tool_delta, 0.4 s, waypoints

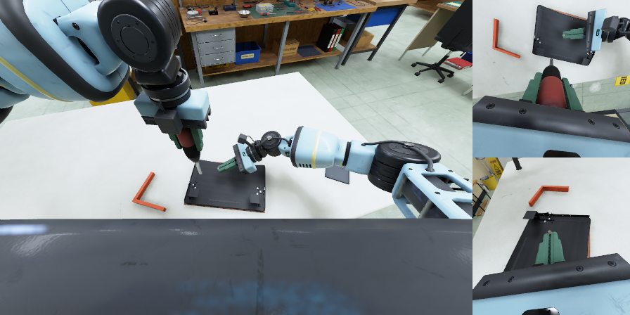R -54 517 297, -86 47 -19, -24 -3 97, 2. L -105 277 224, 0 100 -2, 99 0 -12, 36. Base. Head 0 56. Camera 1364, 0 83 56, 100 0 0

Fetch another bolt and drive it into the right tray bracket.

R530451514458512519498 L500500519500500500464 B500500500
